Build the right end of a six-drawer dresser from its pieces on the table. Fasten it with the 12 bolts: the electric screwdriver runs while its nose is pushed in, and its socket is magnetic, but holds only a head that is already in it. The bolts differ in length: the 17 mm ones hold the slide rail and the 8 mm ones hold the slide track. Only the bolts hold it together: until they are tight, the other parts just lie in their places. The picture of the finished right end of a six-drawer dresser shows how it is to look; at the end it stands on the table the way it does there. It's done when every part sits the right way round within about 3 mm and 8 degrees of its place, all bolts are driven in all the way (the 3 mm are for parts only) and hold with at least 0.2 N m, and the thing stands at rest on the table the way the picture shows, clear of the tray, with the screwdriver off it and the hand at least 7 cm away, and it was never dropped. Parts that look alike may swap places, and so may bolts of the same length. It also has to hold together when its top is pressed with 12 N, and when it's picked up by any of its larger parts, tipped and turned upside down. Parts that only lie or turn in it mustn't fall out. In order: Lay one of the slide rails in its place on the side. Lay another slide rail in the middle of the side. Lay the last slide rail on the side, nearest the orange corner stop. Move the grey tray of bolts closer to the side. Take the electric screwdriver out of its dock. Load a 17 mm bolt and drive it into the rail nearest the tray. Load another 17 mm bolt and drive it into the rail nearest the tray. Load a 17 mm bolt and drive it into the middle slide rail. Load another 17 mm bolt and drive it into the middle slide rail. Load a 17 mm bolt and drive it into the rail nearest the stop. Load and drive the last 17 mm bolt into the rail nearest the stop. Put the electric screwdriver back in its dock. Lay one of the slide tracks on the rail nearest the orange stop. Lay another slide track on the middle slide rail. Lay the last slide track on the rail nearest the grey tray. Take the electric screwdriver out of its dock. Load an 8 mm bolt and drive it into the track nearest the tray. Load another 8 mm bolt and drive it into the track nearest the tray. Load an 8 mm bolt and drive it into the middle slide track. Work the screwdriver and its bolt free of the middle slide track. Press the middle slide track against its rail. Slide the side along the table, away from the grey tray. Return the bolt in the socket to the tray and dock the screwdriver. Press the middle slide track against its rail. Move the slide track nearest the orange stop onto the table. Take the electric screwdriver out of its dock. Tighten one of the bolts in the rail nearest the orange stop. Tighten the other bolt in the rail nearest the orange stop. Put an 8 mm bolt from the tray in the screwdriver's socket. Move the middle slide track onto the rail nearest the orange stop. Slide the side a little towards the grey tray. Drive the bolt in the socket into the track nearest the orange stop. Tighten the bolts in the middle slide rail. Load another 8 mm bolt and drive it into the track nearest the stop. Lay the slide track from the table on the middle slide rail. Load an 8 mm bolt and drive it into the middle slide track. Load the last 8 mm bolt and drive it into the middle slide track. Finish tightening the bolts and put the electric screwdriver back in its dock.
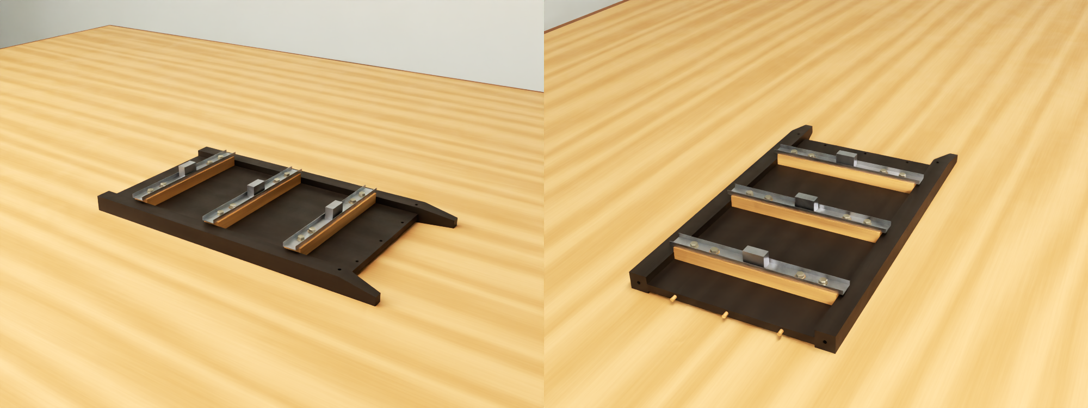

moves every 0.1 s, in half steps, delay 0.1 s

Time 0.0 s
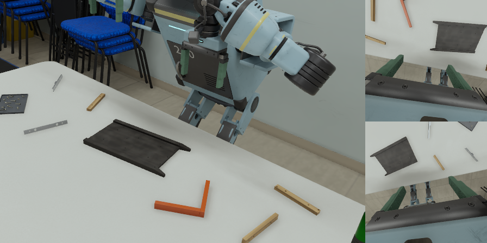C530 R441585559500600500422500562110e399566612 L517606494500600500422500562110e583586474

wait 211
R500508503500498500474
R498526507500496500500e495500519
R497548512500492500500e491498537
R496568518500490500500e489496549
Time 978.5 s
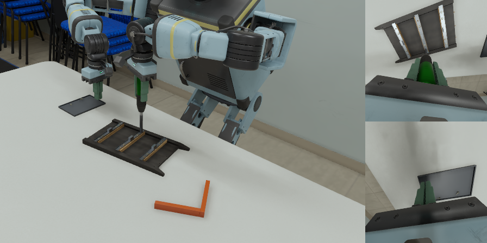C530 R428670578500600500439500421002e395589643 L474638523501600500448500585031e541580487

hold
hold
hold
hold
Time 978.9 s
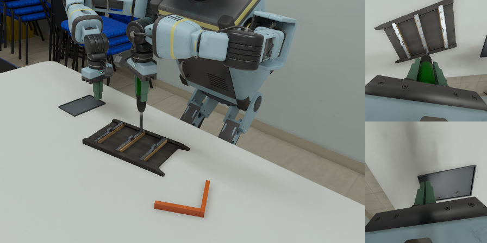C530 R428670578500600500439500421002e395589643 L474638523501600500448501585031e541580487

hold
hold
hold
hold
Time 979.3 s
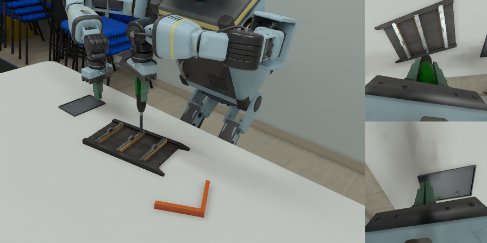C530 R428670578500600500439500421002e395589643 L474638523501600500448501585031e541580487

hold
hold
hold
hold
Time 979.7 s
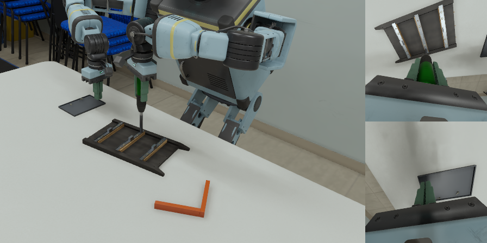C530 R428670578500600500439500421002e395589643 L474638523501600500448500585031e541580487

hold
hold
hold
hold
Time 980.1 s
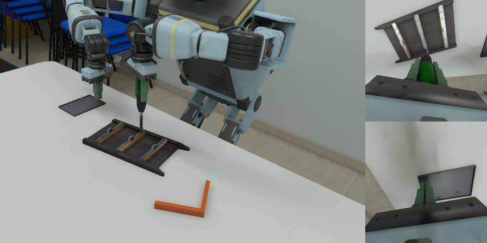C530 R428670578500600500439500421002e395589643 L474638523501600500448500585031e541580487

hold
hold
hold
hold
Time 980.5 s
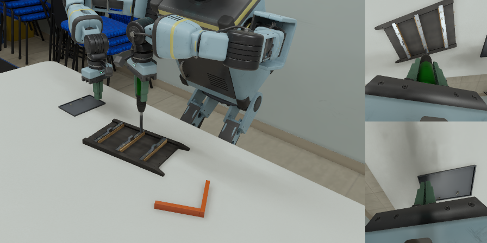C530 R428670578500600500439500421002e395589643 L474638523501600500448500585031e541580487

hold
hold
hold
hold
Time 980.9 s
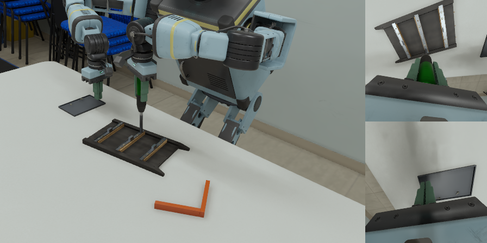C530 R428670578500600500439500421002e395589643 L474638523501600500448500585031e541580487

hold
hold
hold
hold
